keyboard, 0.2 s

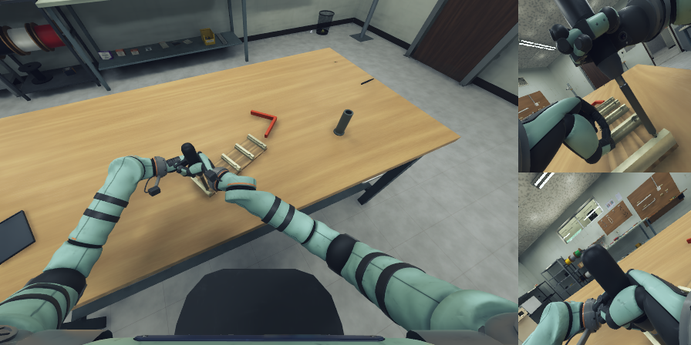R -227 406 295, -99 9 -7, -7 3 100, 0, tips 11 36 100, 17 32 101, 3 24 97. L -203 521 349, 47 88 9, -64 40 -66, 0, tips 15 -35 90, 16 -44 91, 5 -36 58. Base. Head 0 48. Camera 579, 0 83 55, 100 0 0

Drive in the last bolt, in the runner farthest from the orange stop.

R> index 0 0 -1
